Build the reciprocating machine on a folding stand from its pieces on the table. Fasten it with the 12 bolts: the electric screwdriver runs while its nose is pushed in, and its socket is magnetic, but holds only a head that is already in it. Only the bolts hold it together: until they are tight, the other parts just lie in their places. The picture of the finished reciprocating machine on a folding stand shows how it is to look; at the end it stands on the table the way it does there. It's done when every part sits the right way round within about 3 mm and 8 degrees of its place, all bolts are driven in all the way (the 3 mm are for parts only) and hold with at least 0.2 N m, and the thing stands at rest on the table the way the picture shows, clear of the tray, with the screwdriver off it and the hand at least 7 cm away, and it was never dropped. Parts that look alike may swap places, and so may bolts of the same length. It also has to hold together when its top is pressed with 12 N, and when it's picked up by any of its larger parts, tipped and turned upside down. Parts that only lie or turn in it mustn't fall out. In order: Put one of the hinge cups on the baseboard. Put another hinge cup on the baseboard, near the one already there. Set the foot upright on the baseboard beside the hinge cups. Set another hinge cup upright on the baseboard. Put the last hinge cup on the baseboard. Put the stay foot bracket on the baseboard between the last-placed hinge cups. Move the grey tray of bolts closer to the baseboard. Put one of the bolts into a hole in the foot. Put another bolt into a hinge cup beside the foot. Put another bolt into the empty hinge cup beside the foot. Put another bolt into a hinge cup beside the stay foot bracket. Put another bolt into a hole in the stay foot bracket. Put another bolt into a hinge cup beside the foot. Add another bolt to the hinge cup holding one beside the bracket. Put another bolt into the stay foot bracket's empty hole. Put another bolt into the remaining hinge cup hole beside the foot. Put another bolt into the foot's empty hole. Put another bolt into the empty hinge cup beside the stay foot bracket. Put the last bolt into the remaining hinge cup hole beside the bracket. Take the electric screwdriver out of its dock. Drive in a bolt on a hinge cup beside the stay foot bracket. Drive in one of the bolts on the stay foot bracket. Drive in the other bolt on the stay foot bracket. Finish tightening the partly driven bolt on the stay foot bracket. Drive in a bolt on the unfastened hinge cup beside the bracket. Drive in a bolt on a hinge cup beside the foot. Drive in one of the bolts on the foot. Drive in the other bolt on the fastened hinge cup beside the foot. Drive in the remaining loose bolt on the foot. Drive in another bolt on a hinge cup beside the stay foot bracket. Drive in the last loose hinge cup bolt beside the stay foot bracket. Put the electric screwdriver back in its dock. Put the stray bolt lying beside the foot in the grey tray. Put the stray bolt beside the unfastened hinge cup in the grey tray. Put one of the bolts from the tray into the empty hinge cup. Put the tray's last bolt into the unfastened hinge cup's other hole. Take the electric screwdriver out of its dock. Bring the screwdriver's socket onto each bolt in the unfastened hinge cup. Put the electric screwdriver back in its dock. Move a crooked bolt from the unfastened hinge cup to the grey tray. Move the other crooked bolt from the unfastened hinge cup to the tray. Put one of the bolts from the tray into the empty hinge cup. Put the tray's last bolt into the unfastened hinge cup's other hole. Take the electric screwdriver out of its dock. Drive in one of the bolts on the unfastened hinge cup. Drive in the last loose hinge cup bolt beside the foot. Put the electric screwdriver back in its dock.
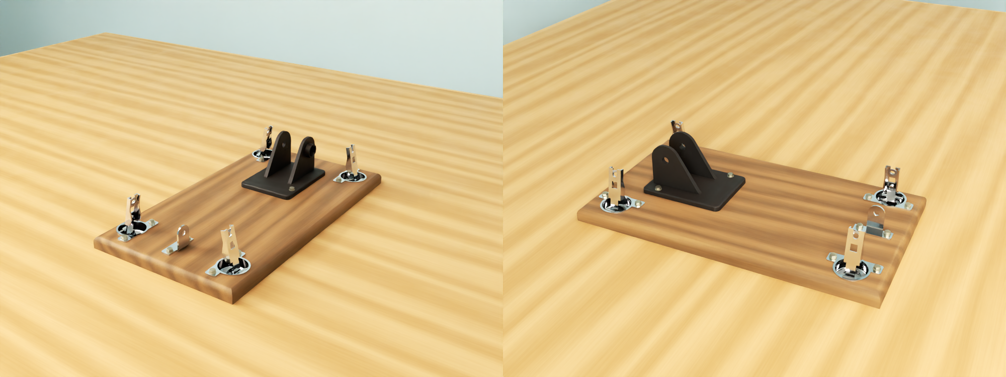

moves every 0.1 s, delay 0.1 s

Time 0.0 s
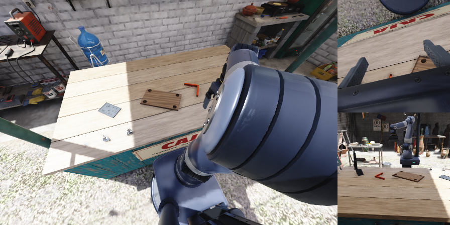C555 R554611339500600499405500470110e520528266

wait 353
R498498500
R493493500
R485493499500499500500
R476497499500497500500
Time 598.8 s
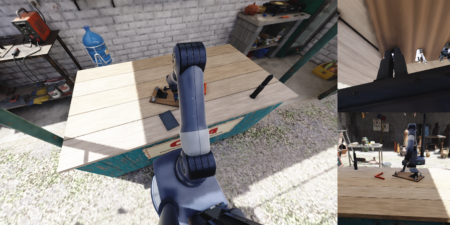C556 R523670391528596499503500600006e515550336

hold
hold
R501500499
R500501499
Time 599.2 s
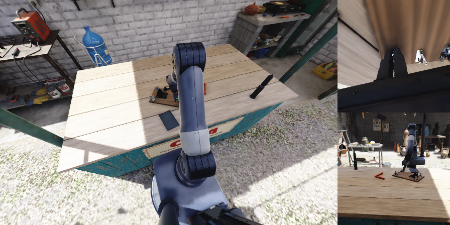C556 R523671391528596499503500600006e515551336

R500501499
R500501500
R501501500
R501501499
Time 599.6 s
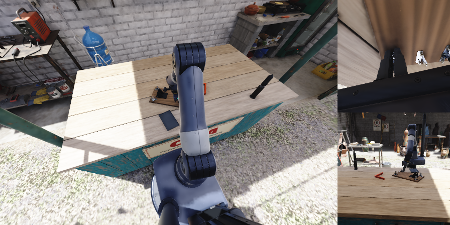C556 R523672391528596499503500600006e515551336

R501501499
R500502499
hold
R500501500
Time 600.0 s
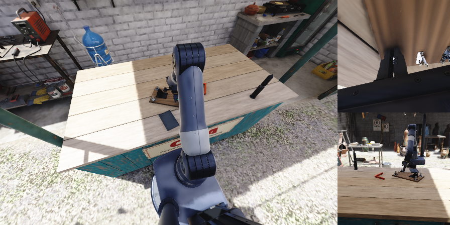C556 R523672391528596499503500600006e515552337

hold
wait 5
R500501499
hold
hold
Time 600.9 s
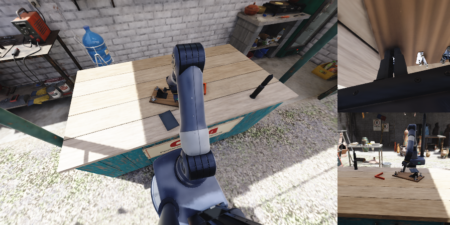C556 R523672391529596499503500600006e515552337

R501501499
hold
R501501500
R501501501
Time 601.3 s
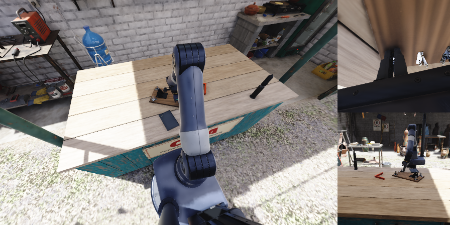C556 R523672391528596499503500600006e515552337

R500501501
hold
R499502500
R499502499
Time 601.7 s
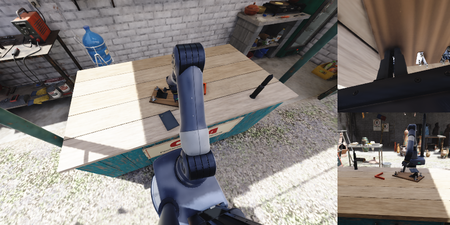C556 R523672391529596499503501600006e515552337

hold
R500502498
hold
hold
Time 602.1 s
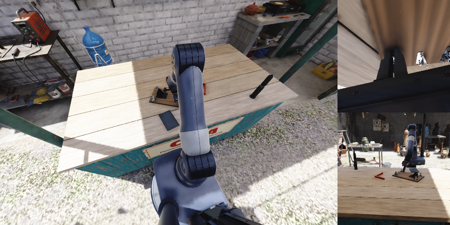C556 R522673391529596499503500600006e515552337

hold
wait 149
R500501499
R500501499500501500514
R500501499500500500507
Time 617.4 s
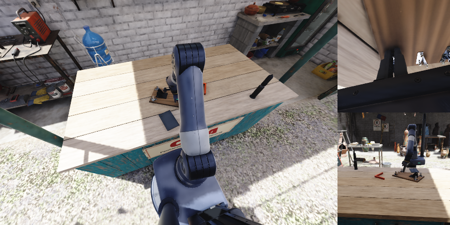C556 R523672391529596499503500600006e515552337

hold
R501498499
R501497500
R500495500
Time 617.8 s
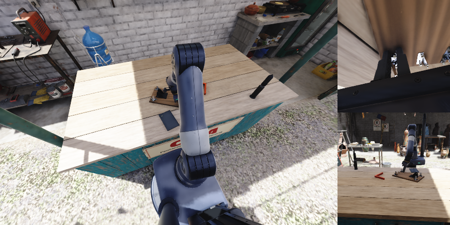C556 R523673391529596499503500600013e515552337

R500492499
R500490499
R501488499
R501486500
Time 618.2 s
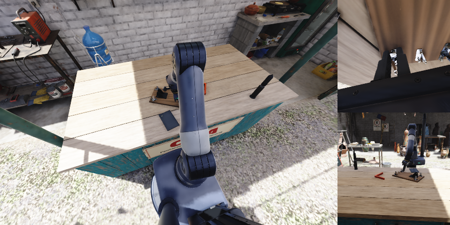C556 R523670391529596499503500600013e515550335

R501484499
R497482497500498500500
R493482493500494499500
R490485491499489498500
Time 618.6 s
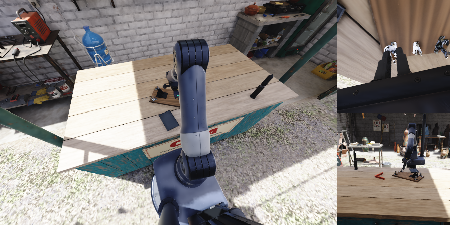C556 R522663391529596500501500600013e515546332

R490491491497485497500
R491495492496484497500
R492497492495483496523
R493497492494482496500
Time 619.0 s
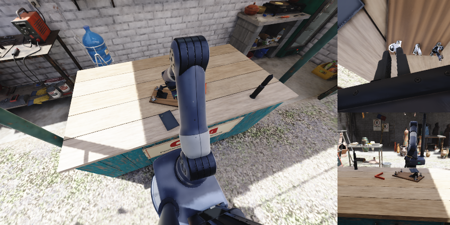C556 R518659387532595502481504598013e513543327

R493498493494482496500
R493498494495483496500
R493499494495484496500
R493499493494483495500
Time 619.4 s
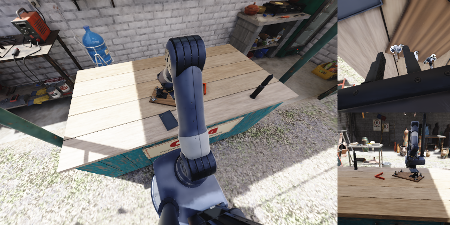C556 R514658384537593504457514589036e510542325

R493499493494483495500
R494499494494483496500
R494499494494483496500
R494499494494483495500
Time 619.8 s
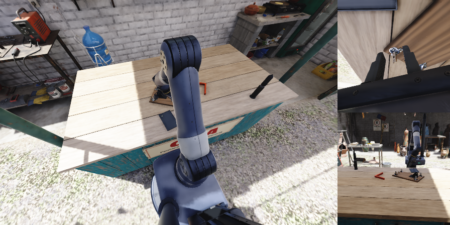C556 R511657382542591506437525573036e507542324

R493500494493484495500
R494500494493483495500
R494500494494483495500
R494499494494484495500
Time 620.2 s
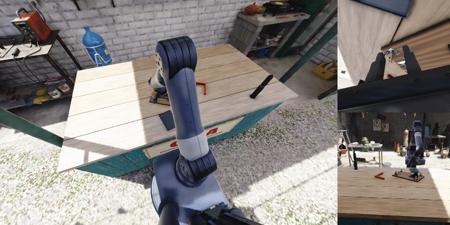C556 R508657379547588508423537552036e504542323

R494500494493484495500
R495500495493484495500
R494500494493484494500
R494500494493484494500
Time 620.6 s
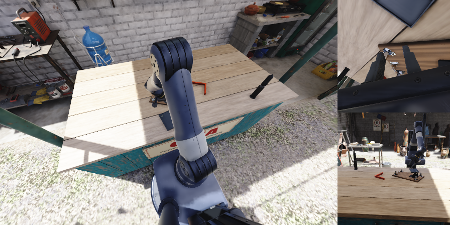C556 R505658377551585512416547527036e500542321

R494500494493484494500
R495500495493484494500
R495500495492484494500
R495500494492485494500
